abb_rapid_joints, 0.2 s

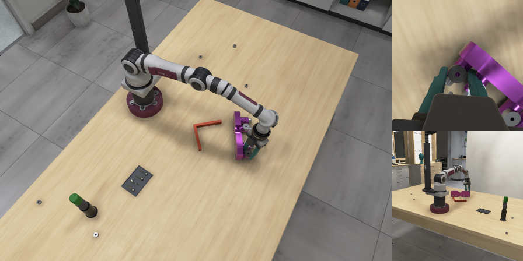R joints -3 74 35 -37 91 94, 551 -8 40, -8 -17 -98, -91 42 0, 35. Camera 629 -577 1158, -25 43 -87, 86 51 0
MoveAbsJ [-3.4,74.2,35.3,-36.8,90.7,94.4], vmax, fine, tool0;
g_MoveTo 34.7;

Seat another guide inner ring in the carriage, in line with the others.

MoveAbsJ [-3.5,73.0,35.5,-37.2,91.8,93.9], vmax, fine, tool0;
